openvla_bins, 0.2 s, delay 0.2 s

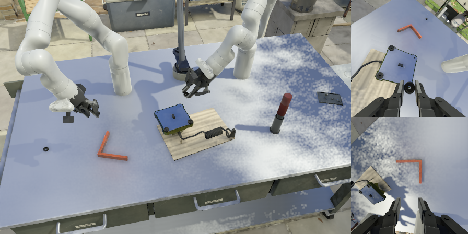R -324 -17 1125, 30 46 83, -94 0 33, 36. L 56 -108 1239, -59 58 56, -56 -80 22, 22. Camera 1064, 0 -67 -74

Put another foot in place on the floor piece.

95 139 141 108 109 118 109 121 131 145 115 152 125 48
